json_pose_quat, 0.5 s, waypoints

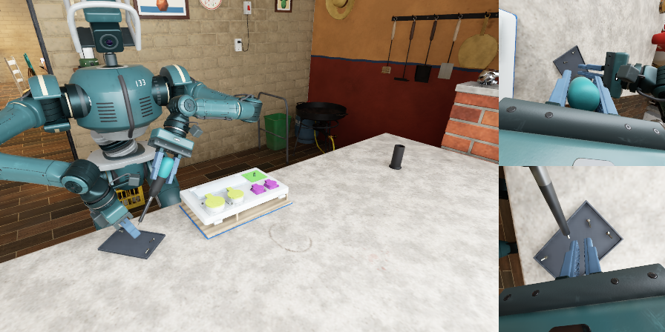R 480 -116 47, -3 38 -92, 99 14 2, 9. L 470 -15 174, 36 -53 -77, -5 -83 55, 34. Base. Camera 1163 -210 530, -74 51 -43, 57 82 -1
{"right": {"position": [0.480, -0.116, 0.047], "rotation": [0.140, -0.643, -0.741, -0.135], "gripper": 0.009}, "left": {"position": [0.470, -0.015, 0.174], "rotation": [0.286, 0.940, 0.028, 0.181], "gripper": 0.034}, "base": [0.000, 0.000, 0.000]}

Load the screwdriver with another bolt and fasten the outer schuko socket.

{"right": {"position": [0.498, -0.095, 0.049], "rotation": [-0.002, -0.618, -0.786, -0.002], "gripper": 0.010}, "left": {"position": [0.441, 0.169, 0.237], "rotation": [0.104, 0.971, 0.115, 0.179], "gripper": 0.000}}
